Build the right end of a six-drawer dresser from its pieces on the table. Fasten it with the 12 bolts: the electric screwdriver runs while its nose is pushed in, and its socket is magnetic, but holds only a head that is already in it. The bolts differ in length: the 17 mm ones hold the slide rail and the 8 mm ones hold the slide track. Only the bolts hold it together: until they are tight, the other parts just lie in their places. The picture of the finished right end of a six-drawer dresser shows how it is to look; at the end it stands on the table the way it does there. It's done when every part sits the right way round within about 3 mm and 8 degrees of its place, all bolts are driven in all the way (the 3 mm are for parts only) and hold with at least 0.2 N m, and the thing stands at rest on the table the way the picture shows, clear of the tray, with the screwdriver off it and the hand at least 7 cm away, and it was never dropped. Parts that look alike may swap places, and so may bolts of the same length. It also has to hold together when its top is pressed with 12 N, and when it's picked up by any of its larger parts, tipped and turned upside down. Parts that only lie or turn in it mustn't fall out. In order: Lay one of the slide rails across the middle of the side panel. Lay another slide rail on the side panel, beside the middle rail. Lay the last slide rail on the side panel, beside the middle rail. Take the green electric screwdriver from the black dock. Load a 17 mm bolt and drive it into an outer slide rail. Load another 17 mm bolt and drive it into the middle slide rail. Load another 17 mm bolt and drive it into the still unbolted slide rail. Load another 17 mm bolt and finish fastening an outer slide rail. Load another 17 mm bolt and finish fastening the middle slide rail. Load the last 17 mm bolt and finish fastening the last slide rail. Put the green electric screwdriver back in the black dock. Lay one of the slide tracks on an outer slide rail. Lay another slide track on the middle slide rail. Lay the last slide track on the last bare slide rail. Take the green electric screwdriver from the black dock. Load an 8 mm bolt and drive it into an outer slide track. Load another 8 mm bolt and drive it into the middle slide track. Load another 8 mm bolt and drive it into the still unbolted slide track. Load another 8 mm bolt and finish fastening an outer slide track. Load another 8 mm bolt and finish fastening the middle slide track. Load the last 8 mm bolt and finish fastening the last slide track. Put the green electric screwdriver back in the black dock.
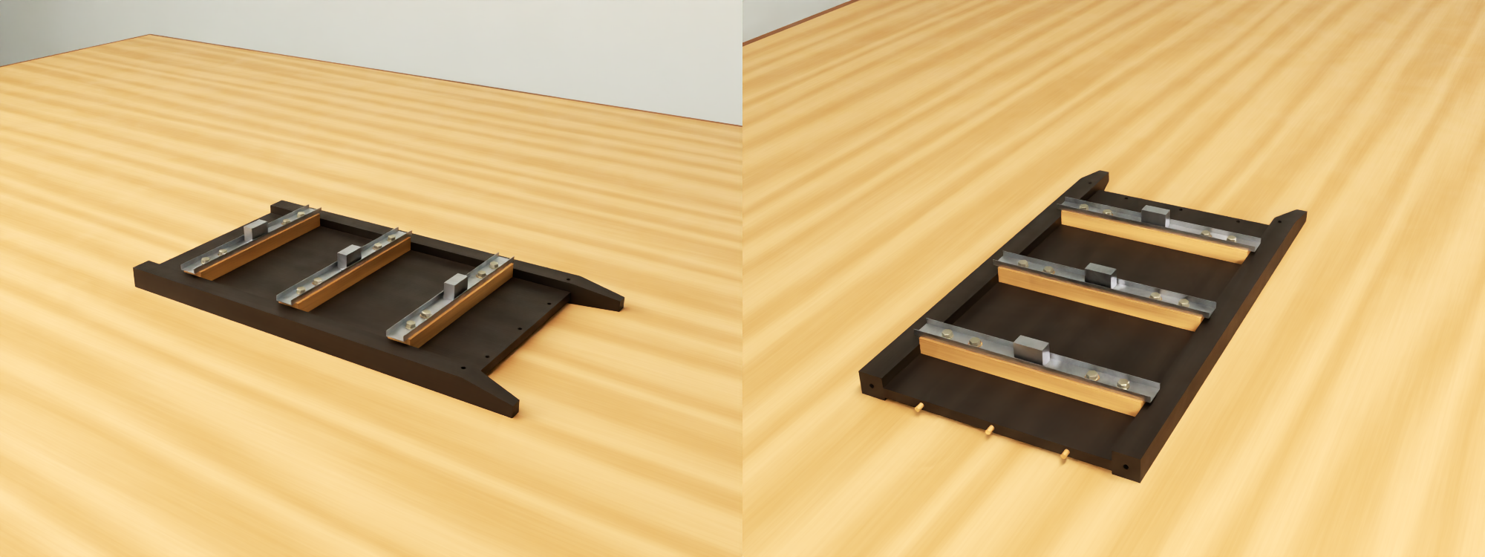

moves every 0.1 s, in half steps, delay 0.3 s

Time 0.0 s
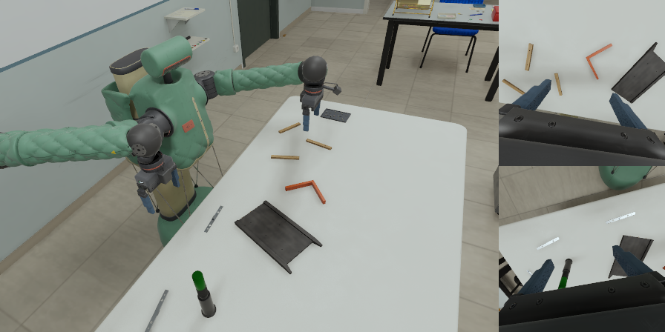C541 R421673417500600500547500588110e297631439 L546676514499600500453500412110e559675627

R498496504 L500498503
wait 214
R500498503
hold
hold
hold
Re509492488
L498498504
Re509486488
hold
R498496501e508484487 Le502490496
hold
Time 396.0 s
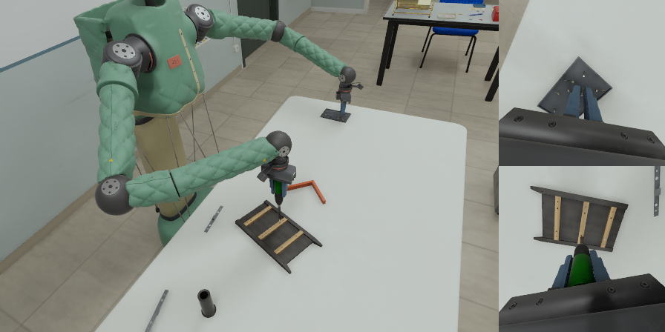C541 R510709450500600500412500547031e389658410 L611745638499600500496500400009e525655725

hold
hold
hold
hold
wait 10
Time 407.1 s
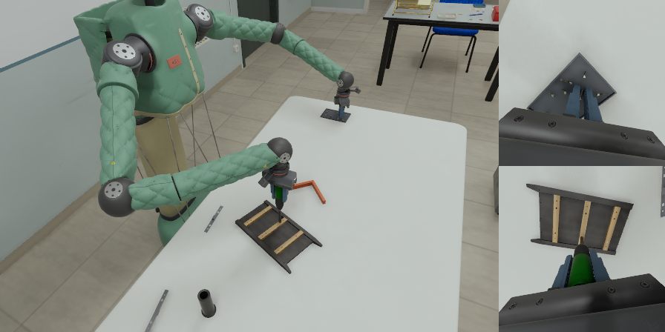C541 R510715450500600500412500547031e389662412 L609752638499600500503500400009e525658724

hold
hold
R497506500
hold
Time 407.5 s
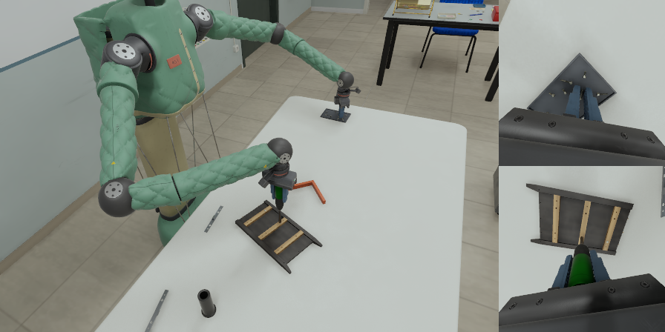C541 R510715450500600500412500547031e389663412 L609751638500600499503500400009e524660724

hold
hold
hold
R497506500
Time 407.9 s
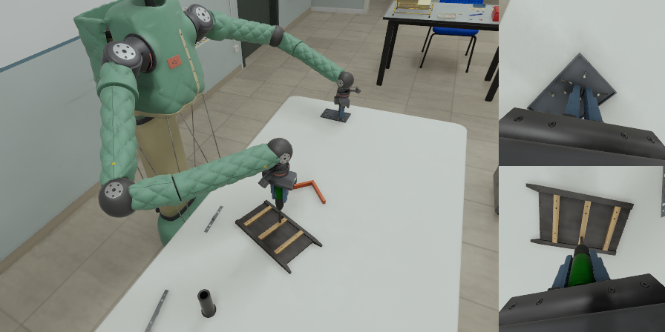C541 R510715450500600500412500547031e389663412 L609752638499600500503500400009e523662724

hold
hold
R496506501
hold
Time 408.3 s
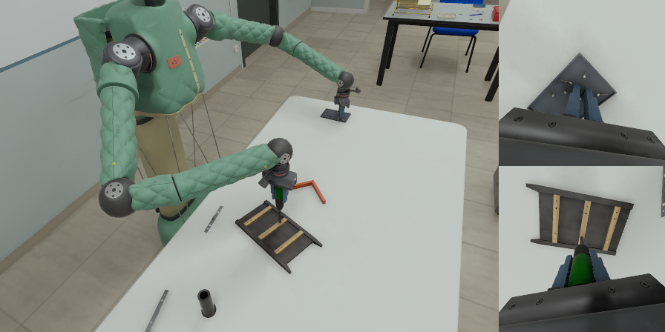C541 R511715450500600500412500547031e389663412 L609752638499600500503500400009e523662724

R497508500
hold
R497506500
hold
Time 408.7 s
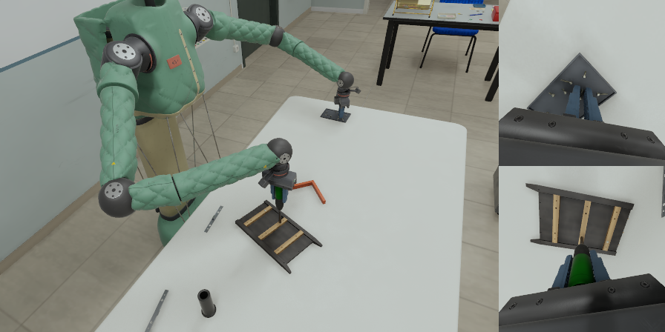C541 R510715450500600499412500547031e389663412 L609752638499600500503500400009e523662724

hold
R497508500
hold
hold
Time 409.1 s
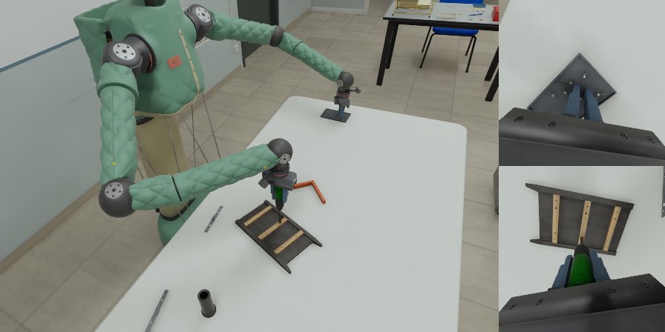C541 R510716450500600499412500547031e389663412 L609752638499600500503500400009e523662724

hold
hold
hold
hold
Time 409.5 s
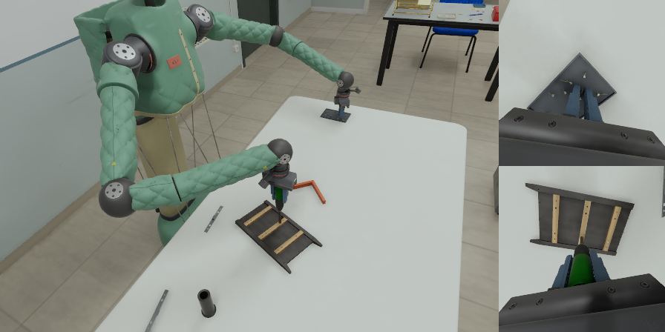C541 R510716450500600500412500547031e389663412 L609752638499600500503500400009e523662724

R497508500
hold
hold
hold
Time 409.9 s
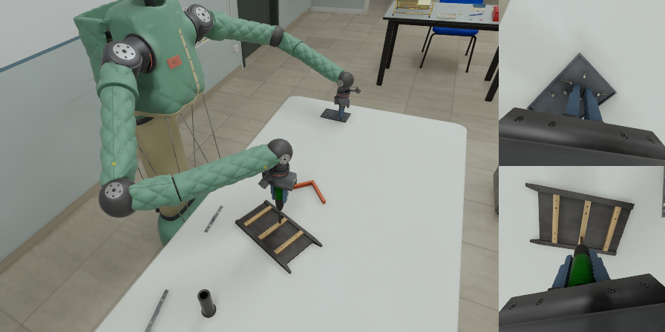C541 R510716450500600500412500547031e389663412 L609752638499600500503500400009e523662724

hold
hold
hold
hold
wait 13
